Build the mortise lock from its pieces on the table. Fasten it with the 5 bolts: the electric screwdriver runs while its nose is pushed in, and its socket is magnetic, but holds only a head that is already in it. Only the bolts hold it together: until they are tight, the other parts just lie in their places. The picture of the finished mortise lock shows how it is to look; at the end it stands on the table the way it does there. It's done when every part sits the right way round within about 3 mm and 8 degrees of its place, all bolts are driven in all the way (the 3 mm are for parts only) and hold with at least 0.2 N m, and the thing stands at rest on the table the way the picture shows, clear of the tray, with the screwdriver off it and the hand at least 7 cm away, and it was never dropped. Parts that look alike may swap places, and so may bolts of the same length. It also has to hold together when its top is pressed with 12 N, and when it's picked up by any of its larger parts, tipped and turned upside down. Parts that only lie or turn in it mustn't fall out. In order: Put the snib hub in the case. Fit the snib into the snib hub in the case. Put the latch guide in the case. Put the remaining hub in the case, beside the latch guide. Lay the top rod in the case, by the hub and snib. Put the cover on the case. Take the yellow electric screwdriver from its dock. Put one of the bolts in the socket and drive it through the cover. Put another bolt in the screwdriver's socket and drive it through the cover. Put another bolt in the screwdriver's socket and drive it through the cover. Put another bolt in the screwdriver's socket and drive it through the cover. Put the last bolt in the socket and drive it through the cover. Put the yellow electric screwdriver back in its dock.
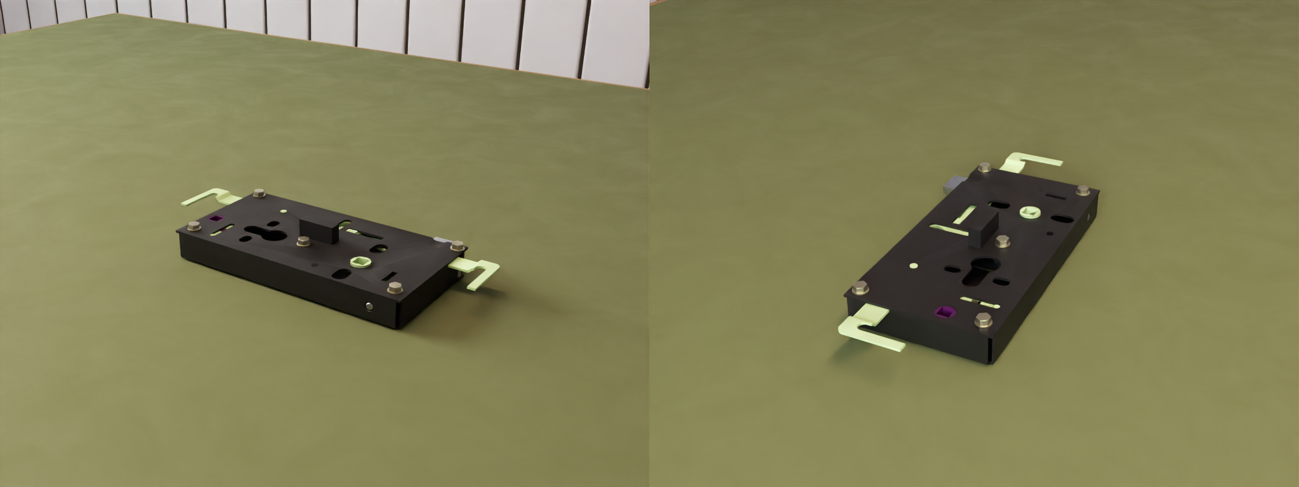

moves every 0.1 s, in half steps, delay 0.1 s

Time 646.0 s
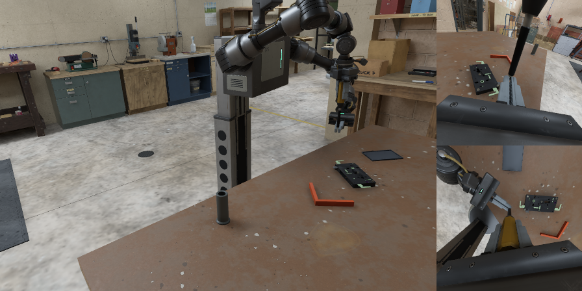C523 R625583560503600501536500407028e576496523 L625621560453523415413500549003e675576673

hold
hold
hold
hold
L498500499
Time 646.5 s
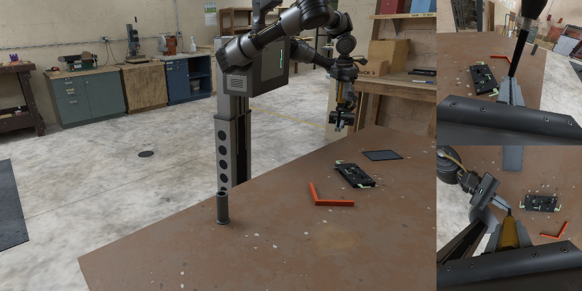C523 R625583560503600501536500407028e576496523 L625620560453523415413500549003e675576673

L498502499
L500504500
L499504502
hold
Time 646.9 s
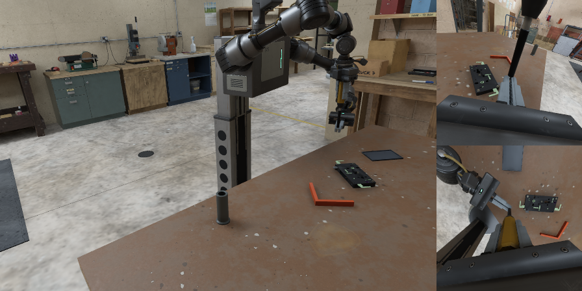C523 R625584560503600501536500407028e576496523 L625621560453522415413500549003e675576673

hold
hold
hold
hold
L500500500
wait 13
L500500500500500500515
L500500500500500500513
hold
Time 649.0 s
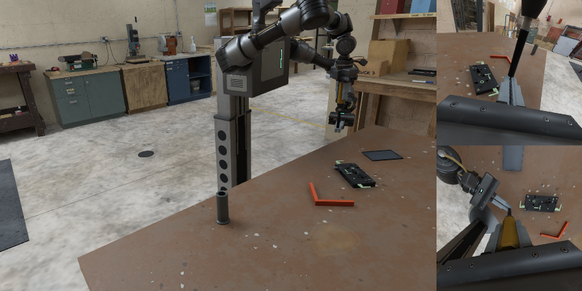C523 R625584560503600501536500407028e576496523 L625621560453522415413500549004e675577673

hold
hold
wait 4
L501500504
L503500510
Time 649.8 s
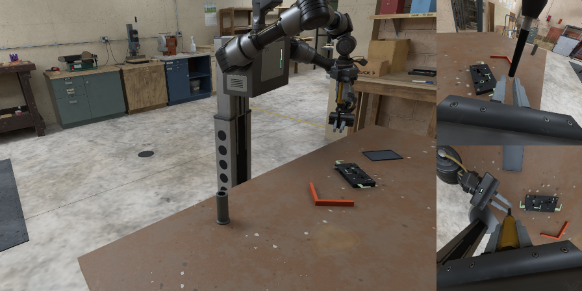C523 R625584560503600501536500407028e576496523 L625621560453522415413500549016e675577673

L507500515
L512500521
L520494539
L531488556
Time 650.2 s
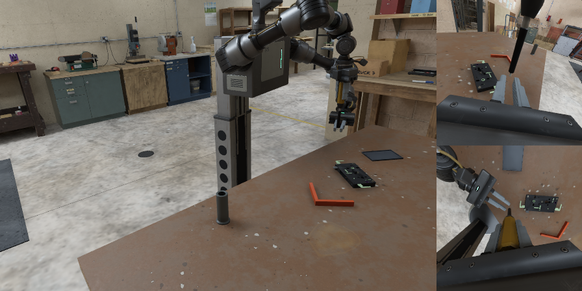C523 R625584560503600502536500407028e576496523 L628621565453522415413500549016e675575678

R499500497 L527490550503500499500e507470545
R500502489 L517498529506500496500
R498510463 L513504522519500490500
R496520435 L522508529535500480500
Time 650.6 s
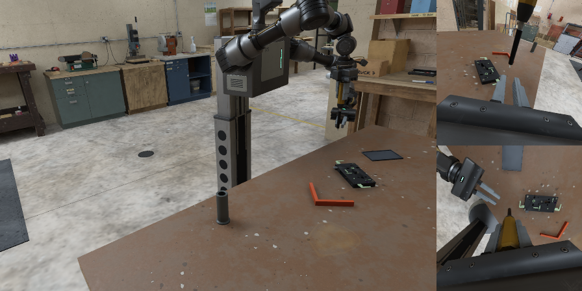C523 R625585558503600501536500407028e576497521 L632621573454529416412500548016e677569685

R494528411e474516453 L530510542548502473500
R493532400500502500500 L536514553556502469500
R493532394 L540512561561500466500
R495534394 L542512566561500466500
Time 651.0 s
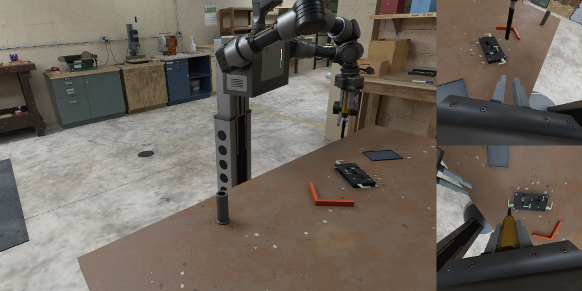C523 R624592538503600502535501406028e570502511 L639623583463565433413500549016e681552684

R495534388e472522460 L545510565561500465500e513404439
R494538381 L544510567563502465500
R492536380 L546508567563500465500
R492534387 L545506569561500465500
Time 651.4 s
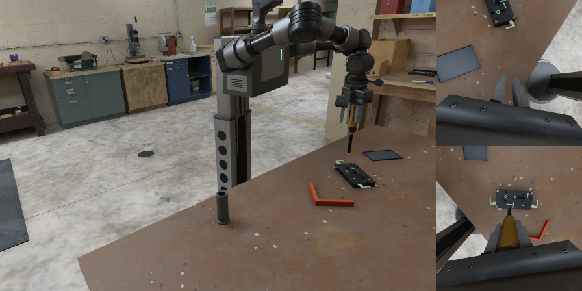C523 R623599515503600502535501406028e564507502 L648625596481592467413500549016e683534671

R493534406 L545502565556500469500
R495536426 L541500559547500474500e485450416
R497534450 L530500542532500482500
R501532468e503518497 L515500524516500491500
